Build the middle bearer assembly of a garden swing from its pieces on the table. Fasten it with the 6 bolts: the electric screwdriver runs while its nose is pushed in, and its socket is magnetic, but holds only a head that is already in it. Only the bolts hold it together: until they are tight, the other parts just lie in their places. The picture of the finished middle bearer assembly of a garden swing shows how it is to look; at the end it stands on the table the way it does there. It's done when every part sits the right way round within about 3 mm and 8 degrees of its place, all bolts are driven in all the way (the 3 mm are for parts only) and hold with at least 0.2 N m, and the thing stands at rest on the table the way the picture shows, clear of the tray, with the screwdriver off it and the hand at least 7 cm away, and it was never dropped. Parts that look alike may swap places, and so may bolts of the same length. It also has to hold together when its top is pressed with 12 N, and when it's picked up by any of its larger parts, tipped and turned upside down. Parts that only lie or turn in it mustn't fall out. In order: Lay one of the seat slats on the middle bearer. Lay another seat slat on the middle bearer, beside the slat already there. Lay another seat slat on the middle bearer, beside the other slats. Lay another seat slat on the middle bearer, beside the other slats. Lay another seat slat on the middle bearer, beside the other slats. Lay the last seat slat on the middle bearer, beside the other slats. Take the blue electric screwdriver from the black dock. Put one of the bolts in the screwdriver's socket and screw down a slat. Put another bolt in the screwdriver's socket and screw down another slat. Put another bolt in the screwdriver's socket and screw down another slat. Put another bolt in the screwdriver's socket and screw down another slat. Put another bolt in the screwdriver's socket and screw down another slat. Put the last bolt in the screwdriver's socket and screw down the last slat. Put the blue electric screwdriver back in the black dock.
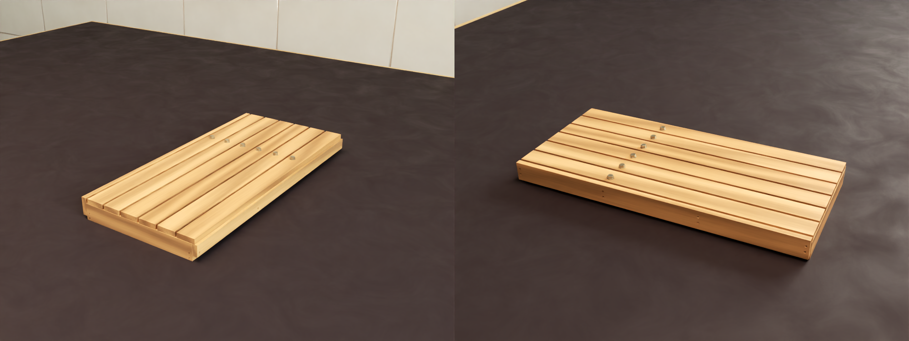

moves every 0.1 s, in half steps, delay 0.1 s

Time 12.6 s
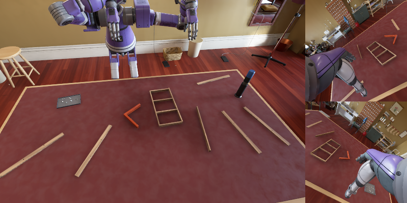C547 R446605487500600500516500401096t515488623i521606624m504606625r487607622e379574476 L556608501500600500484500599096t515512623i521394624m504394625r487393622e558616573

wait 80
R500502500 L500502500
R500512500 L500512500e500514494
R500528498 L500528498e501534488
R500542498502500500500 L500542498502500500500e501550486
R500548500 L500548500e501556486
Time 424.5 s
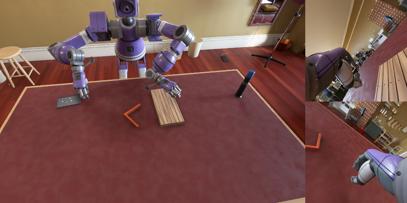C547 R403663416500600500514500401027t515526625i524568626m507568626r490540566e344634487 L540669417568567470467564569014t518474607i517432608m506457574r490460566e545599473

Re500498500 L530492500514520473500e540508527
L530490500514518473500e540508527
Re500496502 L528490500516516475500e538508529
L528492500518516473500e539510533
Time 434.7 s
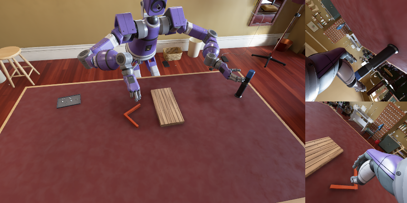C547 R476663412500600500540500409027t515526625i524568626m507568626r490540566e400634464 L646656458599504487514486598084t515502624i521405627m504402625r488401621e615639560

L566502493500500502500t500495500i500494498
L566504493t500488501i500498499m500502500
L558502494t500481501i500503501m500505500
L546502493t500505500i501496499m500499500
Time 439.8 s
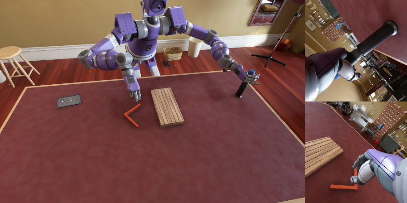C547 R476663412500600500540500409027t515526625i524568626m507568626r490540566e400634464 L669657455599506486514486598028t515466625i521403625m504442626r488446622e615638558

Lt500495500
Lt500495500
Lt500495500
Lt501491496i500506501m500504498r500485500
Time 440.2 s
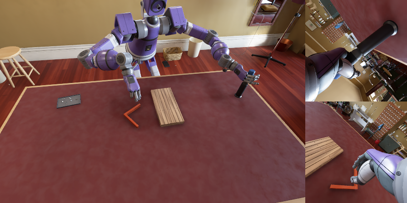C547 R476663412500600500540500409027t515526625i524568626m507568626r490540566e400634464 L669657455599506486514486598022t515460625i521403625m504442626r488444621e615638558

Lt503478489i500516501m500508496
Lt505468479i499524500m500512494
Lt504472481i499522499m501510495
Lt502484490i500517498m501509497r500506499
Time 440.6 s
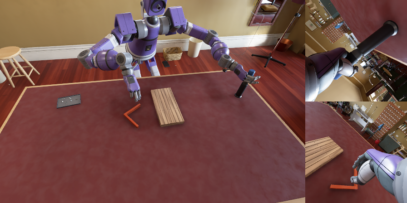C547 R476663412500600500540500409027t515526625i524568626m507568626r490540566e400634464 L669657455599506486514486598000t518438615i521418626m504450622r488430621e615638558

Lt501488494i500513498m501507498r500506499
Lt501486493i500509499r500506499
L502500504t501483489i500506499r500504499
Lt501482488i500504500r500504499
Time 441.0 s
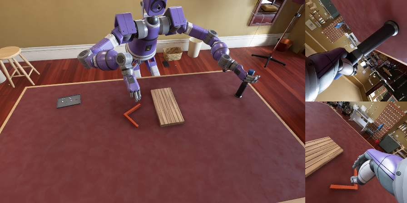C547 R476663412500600500540500409027t515526625i524568626m507568626r490540566e400634464 L669657455599506487514486598000t519437615i520428625m506454621r488435621e615638558

Lr500502500
Lr500499501
L502498504i500506499r500496501
L502488504r500495501
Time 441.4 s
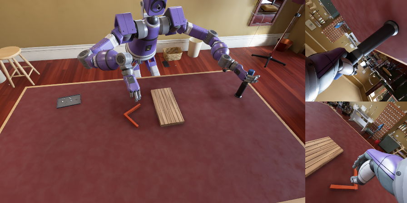C547 R476663412500600500540500409027t515526625i524568626m507568626r490540566e400634464 L669657455599506487514486598000t520437615i521427625m506454621r488438621e615638558

L502470504r500498500
L502448504r500504499
L500434500i499505500
L502428498
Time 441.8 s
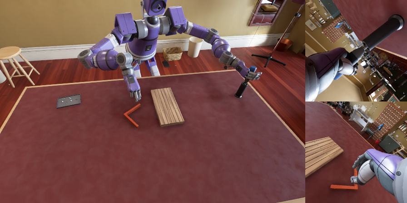C547 R477663412500600500540500409027t515526625i524568626m507568626r490540566e400634464 L669650455599505487514486598000t520437615i521427625m506454621r488437620e616636559

L502426498t499482487r500497501
L500424498r500495501
L498426500i500506499r500496501
L500434500r500502500
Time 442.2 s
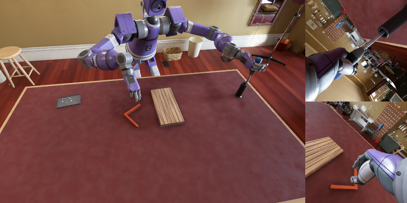C547 R476663412500600500540500409027t515526625i524568626m507568626r490540566e400634464 L670634455599505486514485598000t520437615i521427625m506454621r488435621e617630558

L502442500r500505499
L502458498i500505500r500504499
L500474498r500497501
Lt499482488r500495501
